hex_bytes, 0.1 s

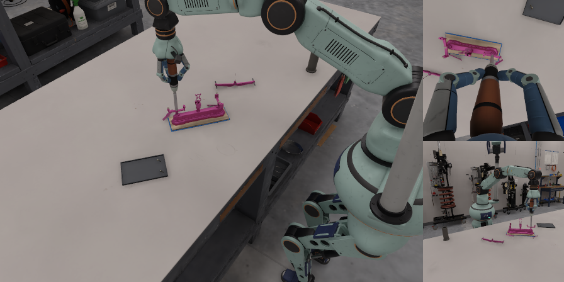R -138 626 888, 1 100 -1, -100 1 6, 22, tips 0 -25 144, 14 7 142, -14 7 142. Base. Camera 836, 0 73 69, 100 1 0

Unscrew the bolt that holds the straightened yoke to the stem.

81780380280F7FC5CBF33800800800800800800800800800800800800
